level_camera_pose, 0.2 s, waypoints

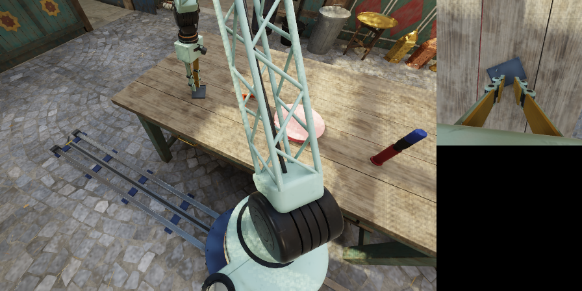R -132 613 826, 0 100 -1, -49 -1 -87, 28. Base. Camera 664, 0 83 56, 100 0 0
R467653456500600499451499413028 B500500500

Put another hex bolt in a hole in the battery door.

R468654459500600499431500427028
